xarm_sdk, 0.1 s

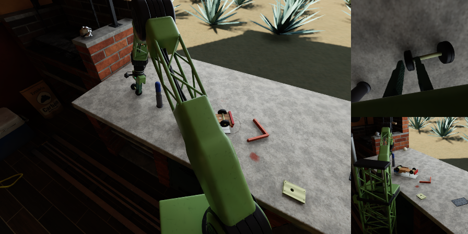R 929 323 32, -9 17 -98, 89 45 -1, 26. Base. Head -8 48. Camera 18 184 739, 66 -9 -74, -14 -99 0
arm.set_servo_cartesian([928.6, 323.4, 31.5, -179.7, -11.2, 116.4])
arm.set_gripper_position(216)
base.move(0.0, 0.0, 0.0)
head.move(-7.9, 48.0)

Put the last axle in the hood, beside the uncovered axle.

arm.set_gripper_position(3)
base.move(-0.1, 0.0, 0.0)
head.move(-7.8, 48.0)
